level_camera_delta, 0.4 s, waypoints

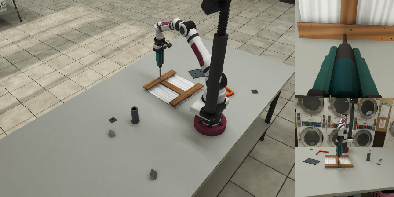R 41 830 1408, -1 100 0, -77 -1 -64, 27. Camera 975, -3 62 78, 100 5 0

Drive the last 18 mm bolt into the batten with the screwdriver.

R500505500499500501473
